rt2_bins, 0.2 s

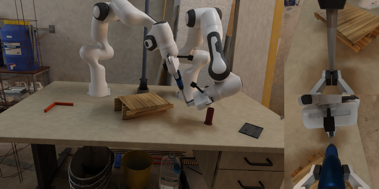R 507 165 293, 7 40 -91, 97 -25 -3, 37. L 521 246 135, -15 -85 -51, -98 18 0, 1. Camera 1473 -35 515, -94 2 -33, 0 100 5

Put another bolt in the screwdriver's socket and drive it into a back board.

0 128 128 128 128 128 128 169 128 128 128 128 128 128 204
